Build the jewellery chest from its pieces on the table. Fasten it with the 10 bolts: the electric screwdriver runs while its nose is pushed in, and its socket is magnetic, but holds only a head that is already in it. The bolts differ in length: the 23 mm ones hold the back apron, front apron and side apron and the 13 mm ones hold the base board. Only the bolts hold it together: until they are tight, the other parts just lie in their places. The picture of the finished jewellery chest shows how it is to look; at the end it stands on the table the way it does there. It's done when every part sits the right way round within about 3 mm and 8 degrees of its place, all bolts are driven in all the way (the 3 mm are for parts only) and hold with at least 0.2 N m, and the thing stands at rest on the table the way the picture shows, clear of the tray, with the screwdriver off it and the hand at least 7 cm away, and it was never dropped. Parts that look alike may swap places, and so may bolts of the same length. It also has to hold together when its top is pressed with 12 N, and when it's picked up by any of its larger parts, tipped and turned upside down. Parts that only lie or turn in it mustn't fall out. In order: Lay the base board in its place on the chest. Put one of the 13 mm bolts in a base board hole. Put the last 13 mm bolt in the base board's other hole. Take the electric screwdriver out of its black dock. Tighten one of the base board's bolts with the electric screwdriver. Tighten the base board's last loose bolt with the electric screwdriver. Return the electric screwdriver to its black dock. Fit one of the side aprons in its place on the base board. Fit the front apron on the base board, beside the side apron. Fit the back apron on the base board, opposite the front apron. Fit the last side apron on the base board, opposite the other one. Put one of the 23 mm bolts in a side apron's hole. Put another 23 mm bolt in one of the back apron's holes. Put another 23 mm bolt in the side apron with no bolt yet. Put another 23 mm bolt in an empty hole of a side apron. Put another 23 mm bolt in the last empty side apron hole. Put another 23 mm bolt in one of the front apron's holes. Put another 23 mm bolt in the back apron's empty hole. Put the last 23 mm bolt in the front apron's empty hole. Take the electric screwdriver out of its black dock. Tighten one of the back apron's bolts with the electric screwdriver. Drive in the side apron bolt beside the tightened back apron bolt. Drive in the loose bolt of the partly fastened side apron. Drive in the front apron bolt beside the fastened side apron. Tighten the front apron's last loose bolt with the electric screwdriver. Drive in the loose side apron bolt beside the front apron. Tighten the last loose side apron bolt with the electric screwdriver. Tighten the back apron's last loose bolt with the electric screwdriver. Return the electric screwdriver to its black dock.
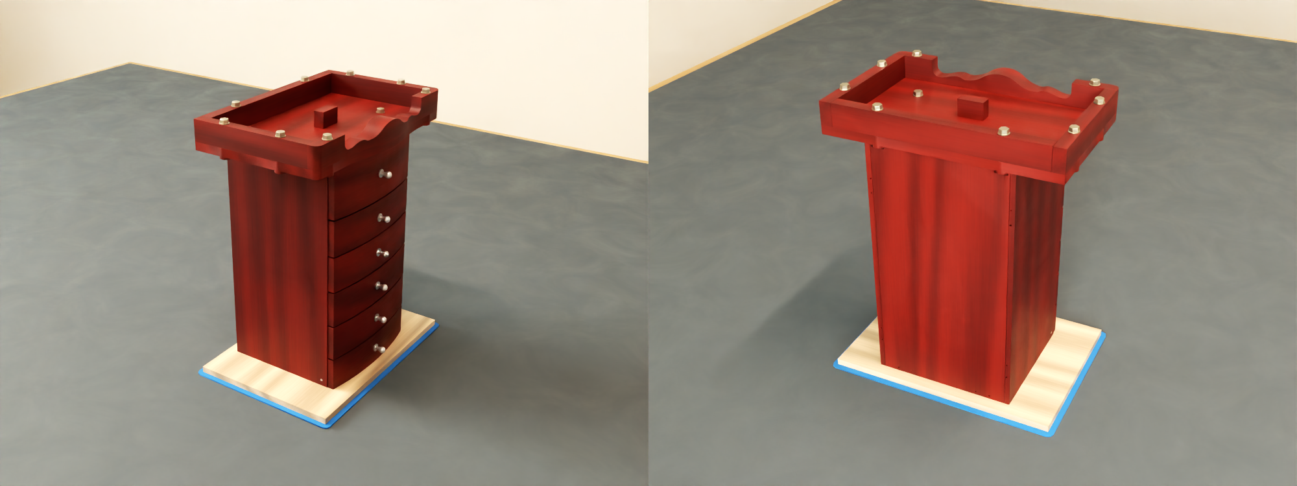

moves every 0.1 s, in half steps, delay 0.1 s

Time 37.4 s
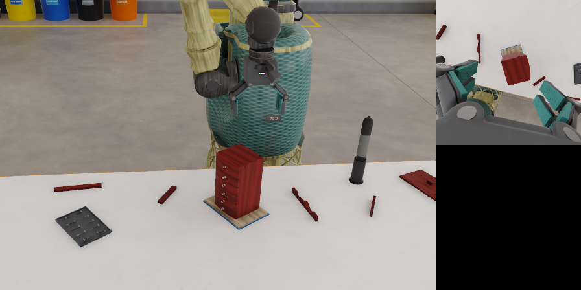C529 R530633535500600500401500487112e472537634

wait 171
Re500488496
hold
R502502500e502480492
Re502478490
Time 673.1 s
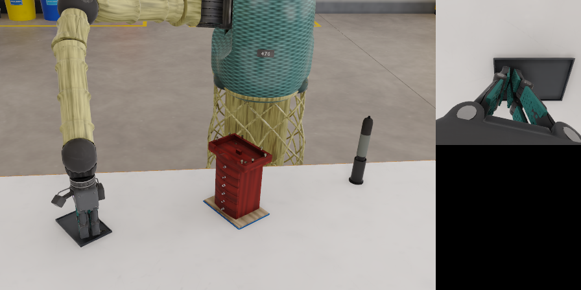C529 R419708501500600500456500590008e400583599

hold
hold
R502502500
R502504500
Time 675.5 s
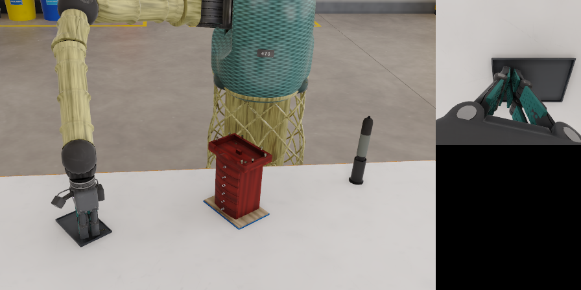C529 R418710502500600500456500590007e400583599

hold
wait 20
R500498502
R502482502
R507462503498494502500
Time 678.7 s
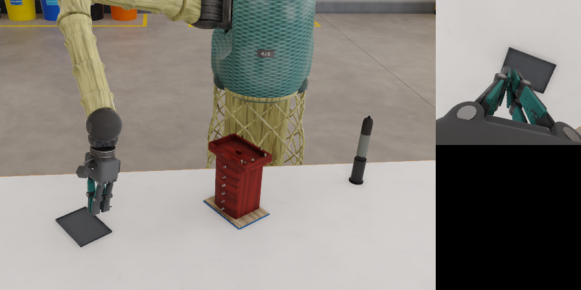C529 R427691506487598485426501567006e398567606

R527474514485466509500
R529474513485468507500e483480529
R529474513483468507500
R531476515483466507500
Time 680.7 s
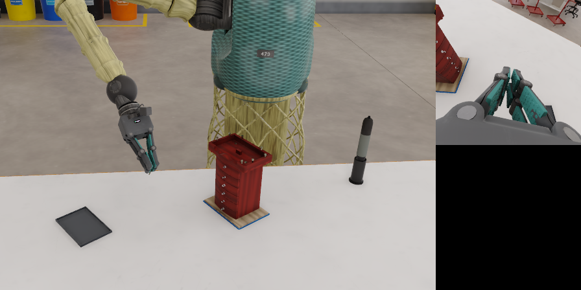C529 R461667522543563436415505448006e377565640

R535480516486466488500
R536482518488466488500e515474483
R536482518489466486500
R534480519489466484500
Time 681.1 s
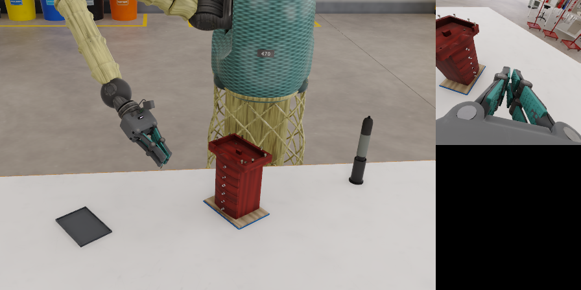C529 R468663526564552444431506427006e380559638

R533482517489466484500
R533482517491466485500
R533482517491466485500
R536482518493466483500
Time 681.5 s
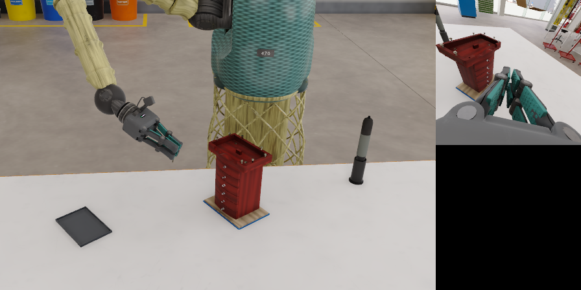C529 R475659530582540459452507412006e383557633

R536482518493466481500e515514467
R534482519495466481500
R534482519497466480500e536494447
R536480518497466482500
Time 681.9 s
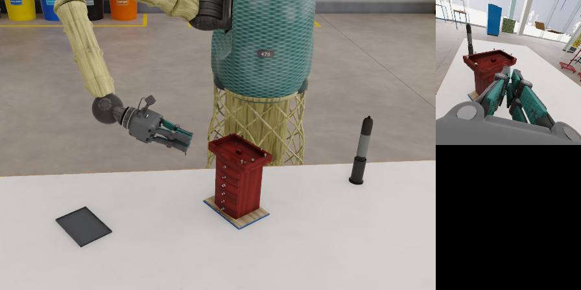C529 R482655534594527479477507403006e387558626

R538480520497466482500
R541480524499468482500
R545482527501470484500
R549482526502476486500
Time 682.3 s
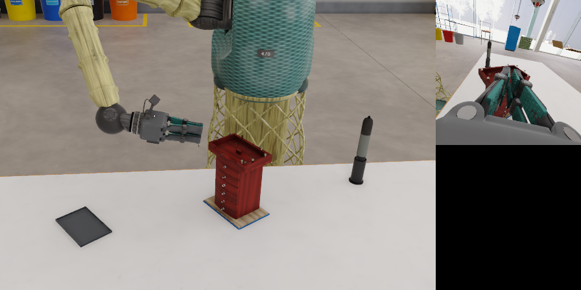C529 R490651538599514503502507400006e394558615

R542490521501486492500e511508482
R527498516
R510508509
R502510502
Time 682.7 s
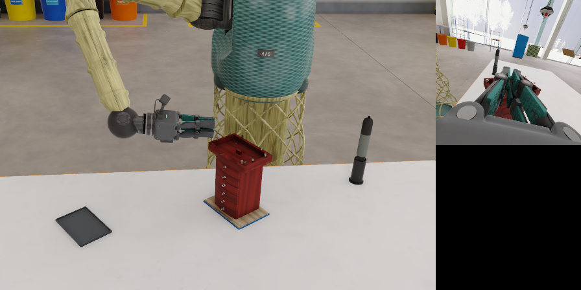C529 R498649542599509512511507401006e398560610

hold
hold
hold
hold
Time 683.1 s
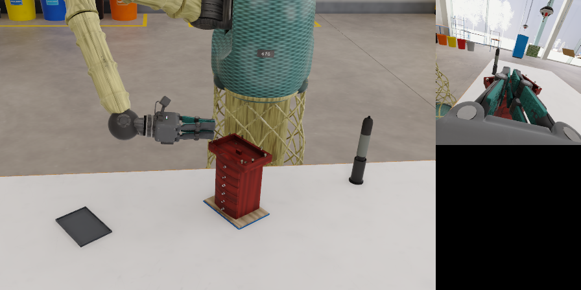C529 R498651542599509512511507401006e398560609

hold
hold
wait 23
R502504500
R502506502
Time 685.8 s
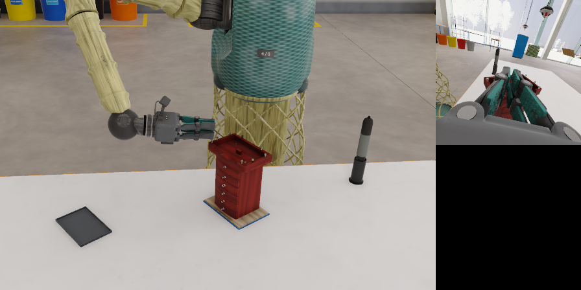C529 R498651542599509512511507401006e398560609

R502504502
R500502500
R500502500
R502504500
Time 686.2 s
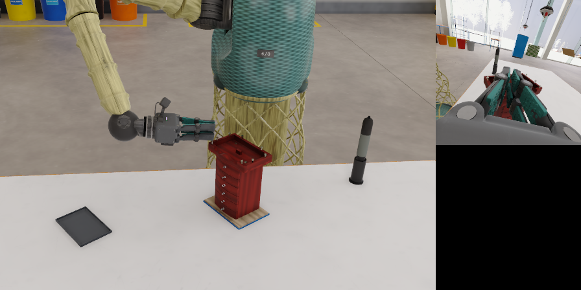C529 R498652542599509512511507401006e398561609

hold
R502502500
R500502502
R500504502
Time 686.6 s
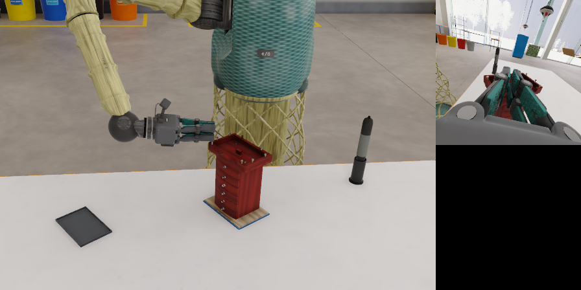C529 R498652542599509512511507401006e398561608

R500506500
R502508500
R502508500
R502508500
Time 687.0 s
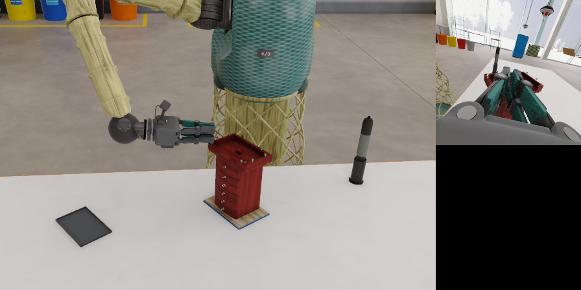C529 R498654542599509512511507401006e399562608

R500508500
R500508500
R502506500
R502502502
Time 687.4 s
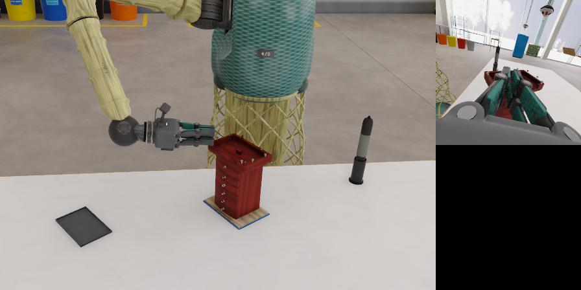C529 R498656542599509512511507401006e399563607

hold
hold
hold
R500500500500500500514
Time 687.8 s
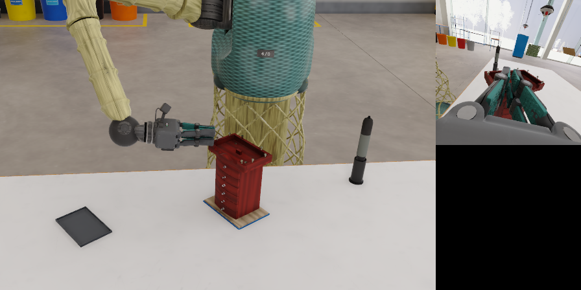C529 R498656543599509512511507401006e399563607

R502498500500500500507
hold
R502498500
hold
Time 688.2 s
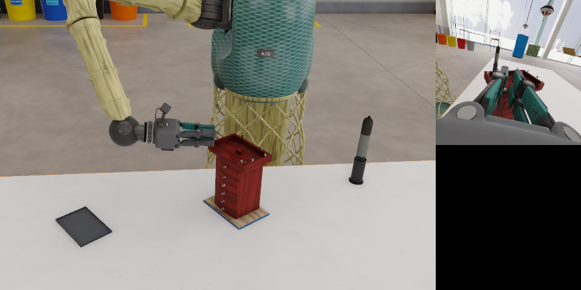C529 R498656542599509512511507401014e399563607

hold
hold
hold
hold
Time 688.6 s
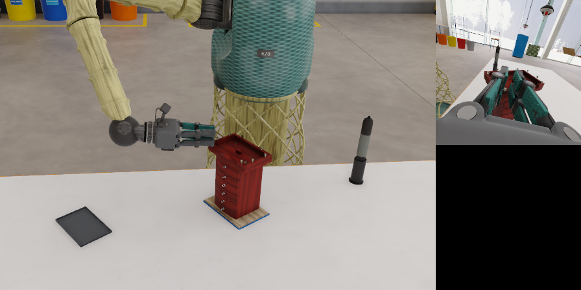C529 R498656542599509512511507401013e399563607

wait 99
R498496500
R490486500e490494512
R488474500498500502500
R505464505499504504500
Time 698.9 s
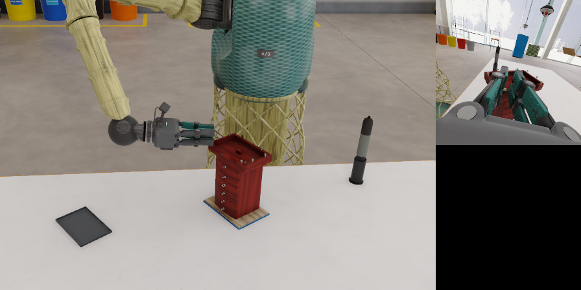C529 R497655542599509512511507401013e398563608

R532462511499510508540
R560470516499516516540e499456529
R572478520500522522534
R572484520500526524500
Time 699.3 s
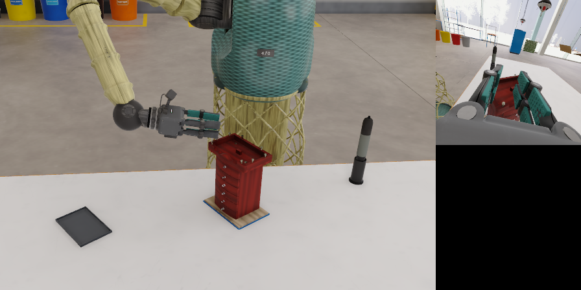C529 R503648544599516505504507400049e397555613

R568488519502528524500
R568492519502526526500e507464519
R568494519504526526500
R568494519504528526500
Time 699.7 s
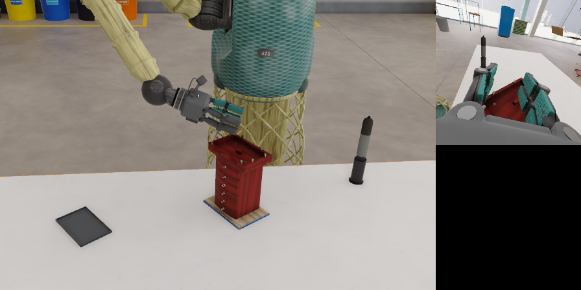C529 R518645548593533486483507402054e399545617

R566496519506528525500
R565496521508526523500
R565498521508524523500e472582478
R562500520510524523500
